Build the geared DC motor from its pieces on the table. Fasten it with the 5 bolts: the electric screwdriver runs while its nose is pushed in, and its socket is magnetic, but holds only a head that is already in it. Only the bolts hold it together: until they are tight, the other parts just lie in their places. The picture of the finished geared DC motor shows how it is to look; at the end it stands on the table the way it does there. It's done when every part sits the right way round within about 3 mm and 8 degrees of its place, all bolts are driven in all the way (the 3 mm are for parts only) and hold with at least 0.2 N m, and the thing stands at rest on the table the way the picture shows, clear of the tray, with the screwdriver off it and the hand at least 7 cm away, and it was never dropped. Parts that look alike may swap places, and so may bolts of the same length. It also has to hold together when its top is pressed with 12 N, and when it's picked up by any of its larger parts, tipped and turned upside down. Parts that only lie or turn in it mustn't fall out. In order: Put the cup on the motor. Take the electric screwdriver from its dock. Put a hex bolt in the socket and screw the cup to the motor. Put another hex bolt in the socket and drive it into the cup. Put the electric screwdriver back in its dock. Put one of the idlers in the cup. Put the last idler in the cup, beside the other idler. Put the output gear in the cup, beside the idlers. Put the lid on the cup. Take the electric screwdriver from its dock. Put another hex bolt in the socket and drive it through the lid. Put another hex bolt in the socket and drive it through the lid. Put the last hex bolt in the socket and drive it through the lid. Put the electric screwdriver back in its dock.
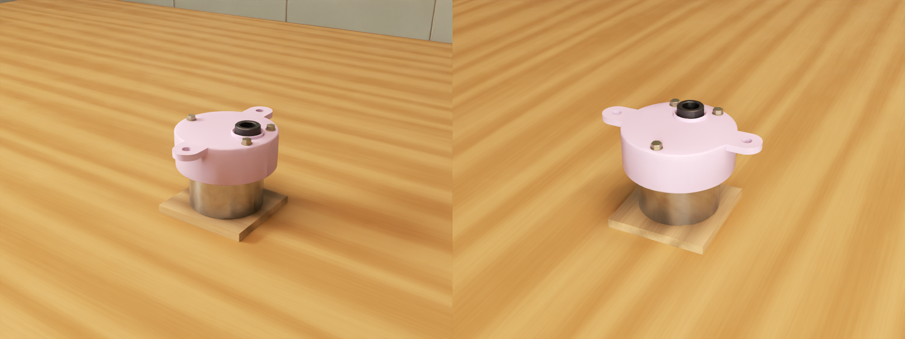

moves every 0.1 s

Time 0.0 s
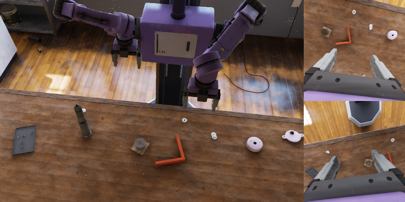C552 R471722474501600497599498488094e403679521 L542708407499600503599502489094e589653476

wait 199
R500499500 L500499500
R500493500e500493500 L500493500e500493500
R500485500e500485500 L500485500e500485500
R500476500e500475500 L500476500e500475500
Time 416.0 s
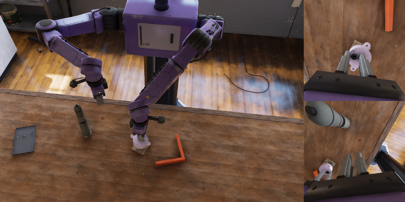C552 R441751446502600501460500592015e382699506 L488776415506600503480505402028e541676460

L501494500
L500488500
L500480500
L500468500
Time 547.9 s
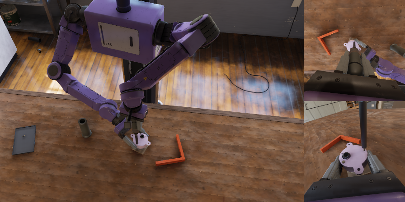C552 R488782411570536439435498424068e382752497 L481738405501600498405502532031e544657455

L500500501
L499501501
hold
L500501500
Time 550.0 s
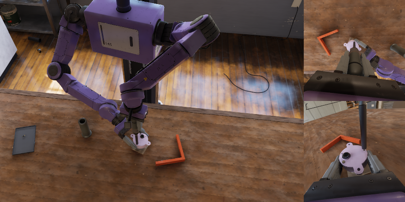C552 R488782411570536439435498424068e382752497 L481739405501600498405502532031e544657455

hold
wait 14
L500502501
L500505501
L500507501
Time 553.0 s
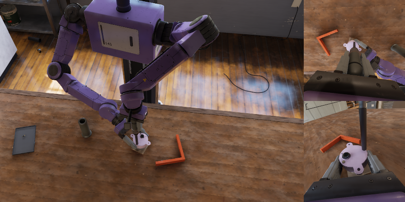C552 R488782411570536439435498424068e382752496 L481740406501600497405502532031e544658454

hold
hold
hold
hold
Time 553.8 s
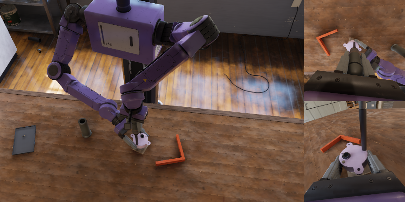C552 R488782411570536439435498424068e382752496 L481741406501600497405502532031e544658454

hold
R501500499
hold
hold
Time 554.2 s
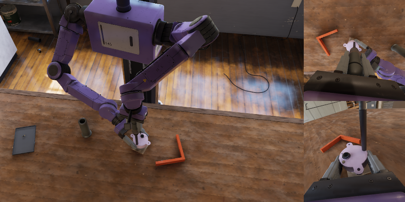C552 R488782411570536439435498424068e382752496 L481741406501600498405502532031e544658454

hold
L501506499
hold
hold
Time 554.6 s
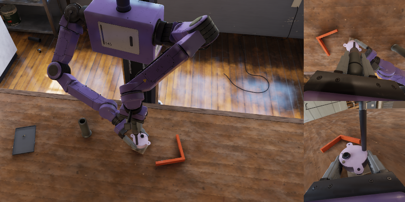C552 R488782411570536438434498424068e382752496 L481741406501600498405502532031e544658454

hold
L500506499
hold
hold
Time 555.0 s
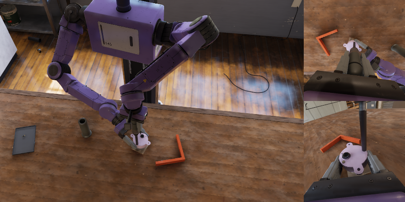C552 R488782411570536438434498425068e382752497 L481741406501600498405502532031e544658454

hold
hold
L501506499
hold
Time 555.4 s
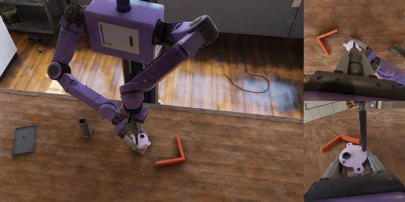C552 R488782411570536438434498425068e382752497 L481741406501600498405502532031e544658454

hold
hold
hold
hold
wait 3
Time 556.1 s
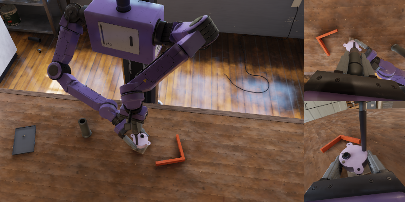C552 R488782411570536438434498425068e382752497 L481741406501600498405502532031e544658454

Le482483510
hold
hold
L500506499499500500500
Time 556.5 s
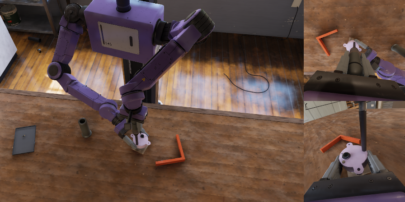C552 R488782411570536438434498425068e382752496 L481741406501600497405502532031e540654457

hold
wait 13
L500506499
L500505499
L500503499
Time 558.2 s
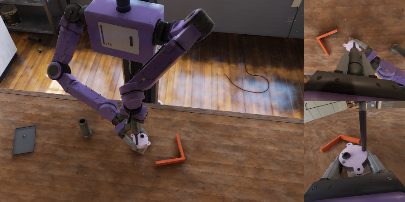C552 R488782411570536438434498425068e382752496 L481741406501600497405502533031e539654457

L500499499
L500495499
L500489499
R500499499500500500520 L500484499
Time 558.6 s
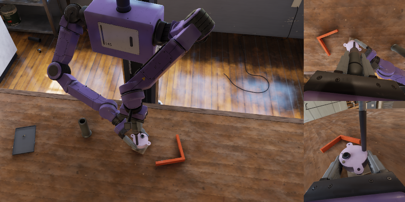C552 R488782411570536439435498424068e382752496 L481740405501600497405502532031e540653458

L500478500
R499500501 L499477501
L499482501
R498500502 L500487500
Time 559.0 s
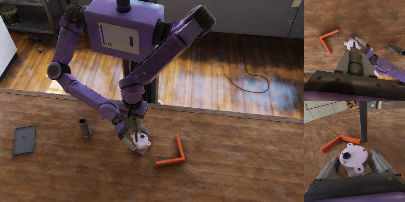C552 R488782411570536438434498424088e382752496 L481733405501600497405502533031e540651460

R494498504
R489495509
R481491515501500499500
R475487517504502498500
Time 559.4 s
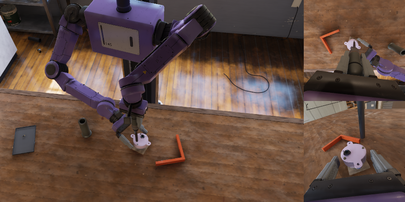C552 R484780414570536438434499425088e379752498 L481732405501600497405502533031e540651460

R471483513509504497500
R470481506516507495500
R470479496523511493500e480482497
R471478488529514491500 L500499500
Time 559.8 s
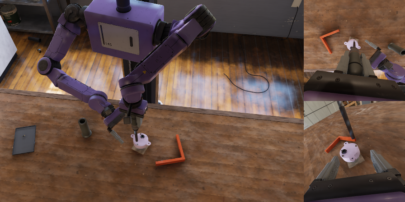C552 R474774415567543440428516432088e370749501 L481732405501600497405502533031e540651460

R471479482532517490500e493481489
R472482479533519490493
R469488477533521491500
R467493476532522491493e501484487
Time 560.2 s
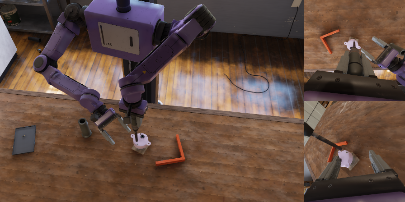C552 R465769409560557445420545460076e368742497 L481732405501600497405502533031e540651460

R465497475531524492500
R464500475530525492493
R464502475529527492500e505485487
R463503475528528493493
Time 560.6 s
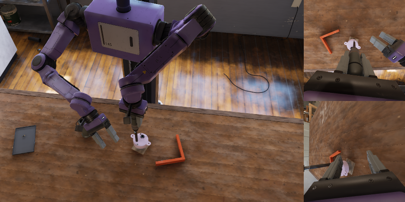C552 R454769401552570450420560501062e369737493 L481732405501600497405502533031e540651460

R463503475527529493500
R463502475526529494493e510483484
R463502474525531495500
R463501475524532496493
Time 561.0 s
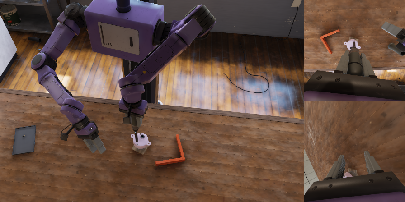C552 R442770393542580457432559544048e371732488 L481732405501600497405502533031e540651460

R462501475523533496500e517481483
R462501476522534497493
R462501476520534497500
R462502479519535499493
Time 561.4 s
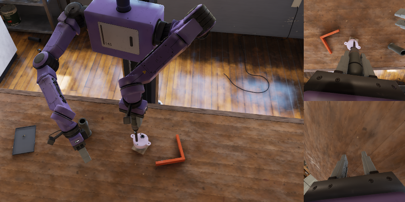C552 R429770384530588465458546578034e377725483 L481732405501600497405502533031e540651460

R461501485517536499500e519482487
R460500493516537500493
R460500504514537499500
R459500512513538498493
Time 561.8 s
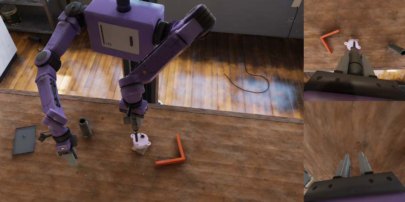C552 R417771382518594471494530595020e382720479 L481732405501600497405502533031e540651460

R458501519511539497500e476498509
R458500521509539496493
R459500523508539495500
R459500523507539494496e469500517
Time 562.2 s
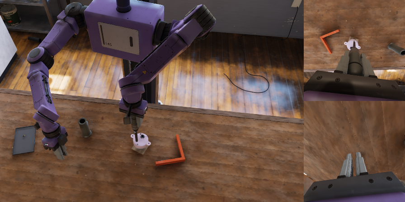C552 R403771388511596474537520591008e373719483 L481732405501600497405502533031e540651460

R459500524507539494500
R459500524506540494500
R459500524505540495500e473497519
R459500524505540495500
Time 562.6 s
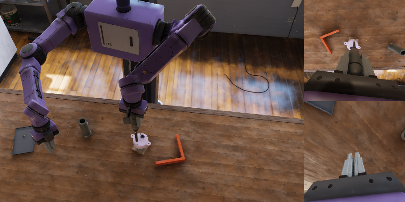C552 R389771396506597476574512567008e363718489 L481732405501600497405502533031e540651460

R459500524504540496500
R458500523504540496500e477497519
R458500523503540496500
R459501523503540496500
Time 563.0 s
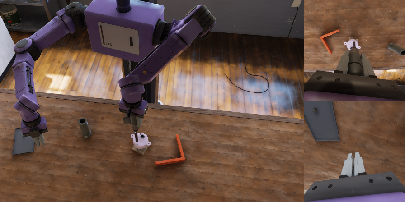C552 R375771403501598479596506528008e356717495 L481732405501600497405502533031e540651460

R458500523503540497500
R459500524502540497500e482495520
R459500524501540497500
R459501524501540498500
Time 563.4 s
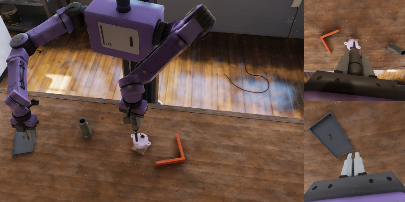C552 R362771411495598481599502484008e349715502 L481732405501600497405502533031e540651460

R459504523500540498500e485497520
R460507523500540499500
R463512522499539499500
R466516519499536499500
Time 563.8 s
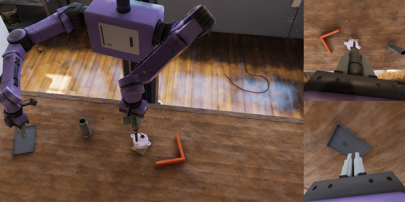C552 R349774418489598484582500443008e344714509 L481732405501600497405502533031e540651460

R472521516499530499500e494505512
R478524512499523500500
R487525508500514500500
R493523505
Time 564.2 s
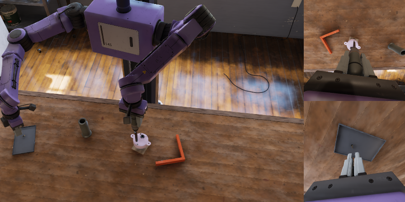C552 R342781422486598487565499424008e343716512 L481732405501600497405502533031e540651460

R498518502500503500500
R500513501
R500507500
hold
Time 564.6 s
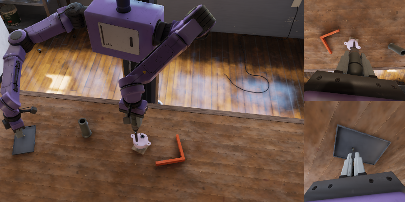C552 R341786423486598487564499423008e343717511 L481732405501600497405502533031e540651460

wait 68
R500501501
R500504501500501500500
R500508502
R500511502500502500500
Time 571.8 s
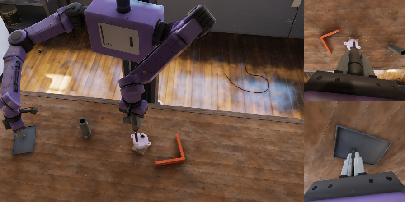C552 R341787423486598487564499423008e343717511 L481732405501600497405502533031e540651460

R500512502
R500510501
R500507501
R500505500e501505501
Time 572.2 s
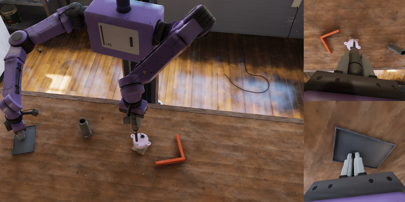C552 R341790423485598487563499422008e344718511 L481732405501600497405502533031e540651460

hold
hold
hold
hold
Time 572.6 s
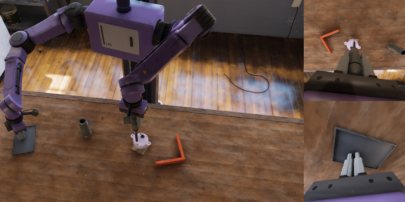C552 R341790423485598487563499422008e344719511 L481732405501600497405502533031e540651460

R500502500500500500492
hold
hold
hold
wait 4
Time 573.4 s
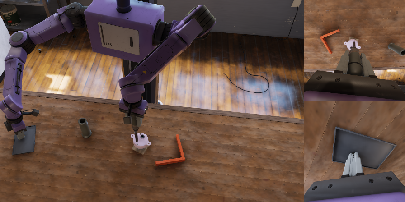C552 R341790423485598487563499422002e344719511 L481732405501600497405502533031e540651460

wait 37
R500499500
R501495501
R503488501499496499500
R506480502499491498500
R511474504498483497500
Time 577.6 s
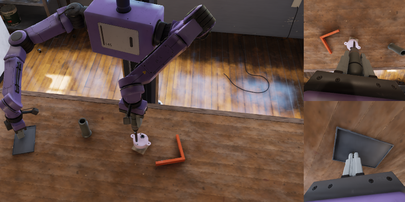C552 R342788423486598486565498424002e343718513 L481732405501600497405502533031e540651460

R516471506498476496500
R521471508496469495500e490495520
R524472509495465494500
R526474511493463495500
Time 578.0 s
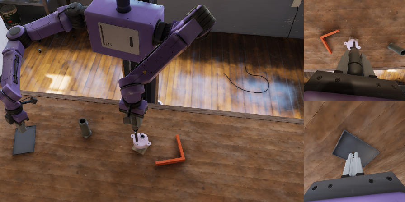C552 R348778425496598480585492447002e340716518 L481732405501600497405502533031e540651460

R527477512492462495500
R529481512491462496500e492501524
R532486513489462497500
R534492514488462498500
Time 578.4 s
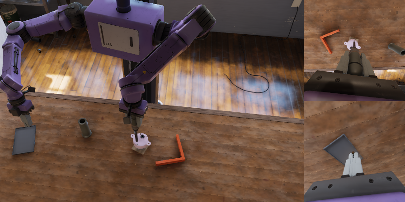C552 R358772428511595472598485488002e337715526 L481732405501600497405502533031e540651460

R535495515486463499500
R536496516485463500500
R536498516484464500500
R536498516483465501500
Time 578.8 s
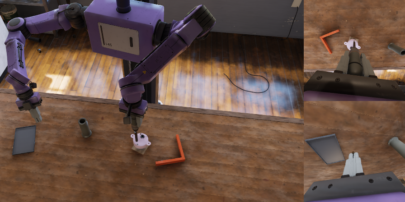C552 R370770433524590464594487531002e335716534 L481732405501600497405502533031e540651460

R536499516482465501500e498504523
R536498516480466502500
R536498516479466503500
R535498516478468504500
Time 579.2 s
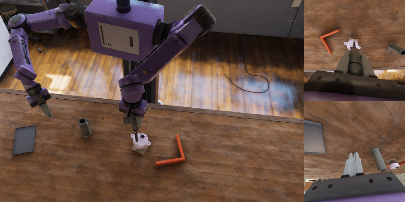C552 R382769438538582458575499566002e335717541 L481732405501600497405502533031e540651460

R535498516477468505500
R536498516476469505500
R536497517475470506500
R535497517474471507500
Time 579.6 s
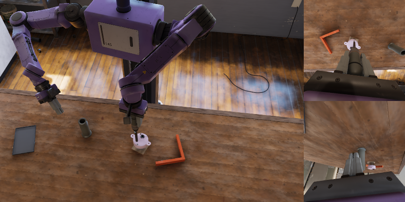C552 R394769443549573452548523585002e334716547 L481732405501600497405502533031e540651460

R535497517473472508500
R535497517473473509500
R536497517473474511500
R536497517473475513500
